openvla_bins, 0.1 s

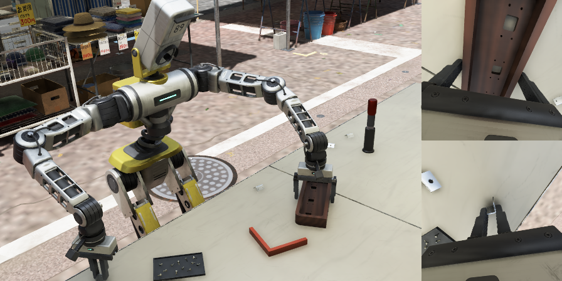R -310 377 1337, 6 90 43, -97 -4 22, 17. L 355 193 1625, 6 90 43, -95 -7 29, 110. Base. Camera 930, -6 -90 -43

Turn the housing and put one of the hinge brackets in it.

128 128 128 128 128 128 31 128 129 129 128 128 128 255 128 128 128
